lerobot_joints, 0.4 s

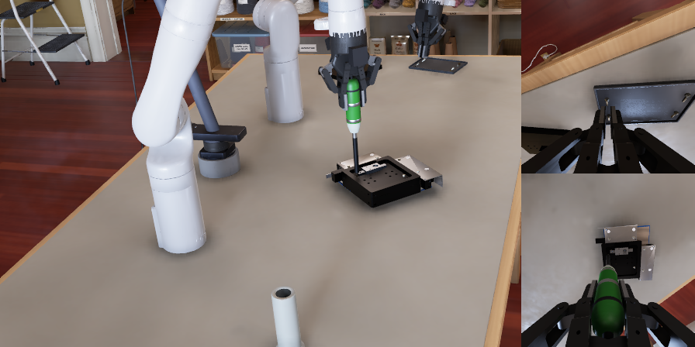R joints 7 26 -49 99 22 66 67, 366 -68 228, 1 -3 -100, 76 65 -1, 31. L joints -55 61 11 59 -12 81 -3, 353 782 41, -12 -32 -94, 93 -37 0, 6. Camera 810 -1582 851, -36 82 -44, 93 35 -12
{"right_j1.pos": 6.9, "right_j2.pos": 25.6, "right_j3.pos": -49.4, "right_j4.pos": 99.2, "right_j5.pos": 22.4, "right_j6.pos": 66.1, "right_j7.pos": 67.1, "right_grip.pos": 36, "left_j1.pos": -54.7, "left_j2.pos": 61.4, "left_j3.pos": 10.7, "left_j4.pos": 58.8, "left_j5.pos": -11.9, "left_j6.pos": 80.6, "left_j7.pos": -2.9, "left_grip.pos": 7}

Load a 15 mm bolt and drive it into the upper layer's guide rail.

{"right_j1.pos": 6.9, "right_j2.pos": 25.7, "right_j3.pos": -49.3, "right_j4.pos": 99.5, "right_j5.pos": 22.5, "right_j6.pos": 65.8, "right_j7.pos": 67.0, "right_grip.pos": 0, "left_j1.pos": -54.7, "left_j2.pos": 61.4, "left_j3.pos": 10.7, "left_j4.pos": 58.9, "left_j5.pos": -11.9, "left_j6.pos": 80.6, "left_j7.pos": -2.9, "left_grip.pos": 10}
